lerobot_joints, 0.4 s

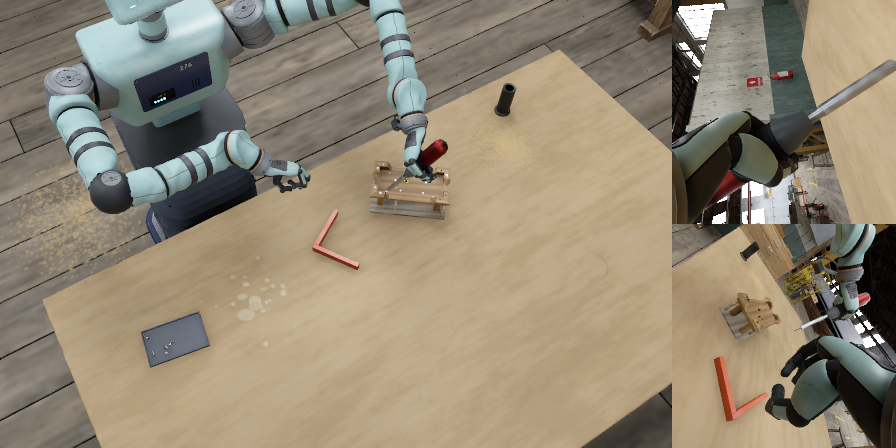R joints 97 27 -85 108 54 -60 72, 445 144 178, 31 9 -95, 42 88 21, 5, tips 15 27 91, 15 53 92, 6 36 62. L joints 100 92 -105 97 34 -1 19, 637 396 280, 74 26 -62, -49 84 -24, 0, tips 13 -34 102, 18 -39 103, 4 -33 100. Torso joints 220. Base. Camera 1260 -231 1492, -44 27 -86, 51 86 0
{"right_j1.pos": 97.3, "right_j2.pos": 27.3, "right_j3.pos": -85.3, "right_j4.pos": 107.9, "right_j5.pos": 53.9, "right_j6.pos": -60.2, "right_j7.pos": 71.5, "right_grip.pos": 6, "right_thumb_x.pos": 14.7, "right_thumb_y.pos": 26.6, "right_thumb_z.pos": 90.7, "right_index_x.pos": 15.1, "right_index_y.pos": 52.6, "right_index_z.pos": 92.2, "right_middle_x.pos": 5.6, "right_middle_y.pos": 36.1, "right_middle_z.pos": 62.4, "left_j1.pos": 100.2, "left_j2.pos": 91.9, "left_j3.pos": -105.4, "left_j4.pos": 96.6, "left_j5.pos": 34.4, "left_j6.pos": -1.2, "left_j7.pos": 18.6, "left_grip.pos": 0, "left_thumb_x.pos": 12.8, "left_thumb_y.pos": -34.3, "left_thumb_z.pos": 102.0, "left_index_x.pos": 17.8, "left_index_y.pos": -39.0, "left_index_z.pos": 103.2, "left_middle_x.pos": 4.5, "left_middle_y.pos": -33.5, "left_middle_z.pos": 100.4, "t1.pos": 219.9, "forward.pos": 0.0, "left.pos": 0.0, "turn_left.pos": 0.0}

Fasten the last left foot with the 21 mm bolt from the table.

{"right_j1.pos": 97.3, "right_j2.pos": 27.4, "right_j3.pos": -85.3, "right_j4.pos": 108.0, "right_j5.pos": 53.9, "right_j6.pos": -60.2, "right_j7.pos": 71.5, "right_grip.pos": 7, "right_thumb_x.pos": 14.6, "right_thumb_y.pos": 26.7, "right_thumb_z.pos": 90.6, "right_index_x.pos": 15.2, "right_index_y.pos": 51.8, "right_index_z.pos": 92.3, "right_middle_x.pos": 5.6, "right_middle_y.pos": 36.5, "right_middle_z.pos": 61.7, "left_j1.pos": 83.2, "left_j2.pos": 94.2, "left_j3.pos": -85.5, "left_j4.pos": 99.5, "left_j5.pos": 25.4, "left_j6.pos": -23.2, "left_j7.pos": 29.2, "left_grip.pos": 0, "left_thumb_x.pos": 6.8, "left_thumb_y.pos": -55.4, "left_thumb_z.pos": 92.0, "left_index_x.pos": 14.9, "left_index_y.pos": -20.1, "left_index_z.pos": 92.0, "left_middle_x.pos": 4.6, "left_middle_y.pos": -31.3, "left_middle_z.pos": 98.9, "t1.pos": 219.9, "forward.pos": 0.0, "left.pos": -0.1, "turn_left.pos": 0.0}
